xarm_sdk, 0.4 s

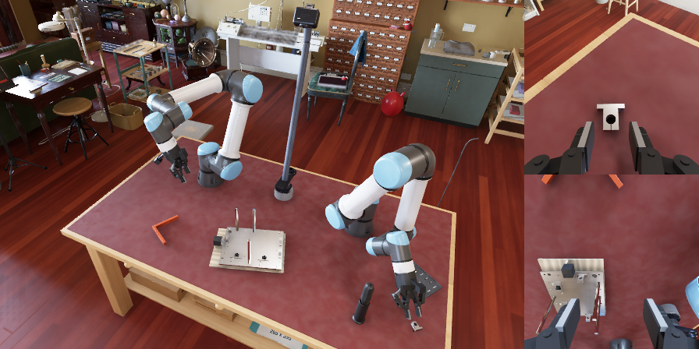R 395 -325 302, -12 32 -94, -94 -34 0, 62. L 457 709 48, 55 45 -70, 64 -77 0, 35. Camera 1371 488 1252, -72 -33 -61, -42 91 2
right.set_servo_cartesian([394.7, -325.2, 301.8, 179.9, 19.9, -70.1])
right.set_gripper_position(619)
left.set_servo_cartesian([456.6, 709.3, 47.9, -180.0, -45.4, 39.5])
left.set_gripper_position(350)

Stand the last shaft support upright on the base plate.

left.set_servo_cartesian([466.2, 717.3, 35.7, -180.1, -44.7, 40.4])
